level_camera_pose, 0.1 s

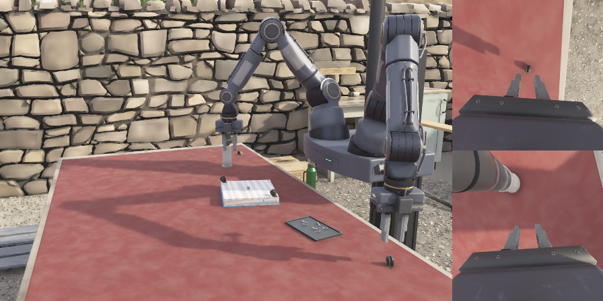R 9 421 1781, 0 100 0, 97 0 -23, 32. L 396 454 960, -3 100 1, 100 2 8, 28. Base. Camera 531, 0 24 97, 100 2 0
R502605695500600500597500477032 L599613490497600501600502508028 B500500500

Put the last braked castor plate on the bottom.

L599620490500600500600500504028
